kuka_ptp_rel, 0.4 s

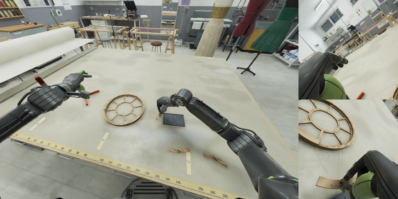R joints 46 31 -50 104 47 -72 17, 503 -76 852, -1 2 -100, 80 60 0, 0, tips 15 38 124, 16 57 126, 6 45 66, -10 41 59, -22 40 54. L joints 31 71 -26 127 24 -57 59, 528 327 1036, 57 3 -82, -82 -5 -58, 96, tips 15 12 123, 21 -106 124, 4 -106 125, -13 -107 122, -28 -104 102. Torso joints 393. Base. Head 0 45. Camera 103 1 1364, 71 0 -71, 0 -100 0

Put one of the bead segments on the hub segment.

R: PTP_REL {A1 6.07, A2 -12.96, A3 -3.66, A4 -15.14, A5 -0.38, A6 2.35, A7 -5.79}
L: PTP_REL {A1 0.00, A2 0.02, A3 0.01, A4 0.10, A5 -0.02, A6 -0.08, A7 0.04}
